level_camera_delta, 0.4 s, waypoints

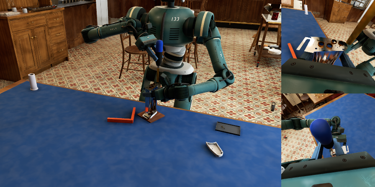R 89 350 1109, 58 64 -51, -65 -1 -76, 34. L 59 533 1095, -62 34 71, 75 0 66, 75. Base. Camera 670, 1 44 90, 100 -1 0

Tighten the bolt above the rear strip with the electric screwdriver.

R503503501500500500466 L500500500500500500498 B500500500
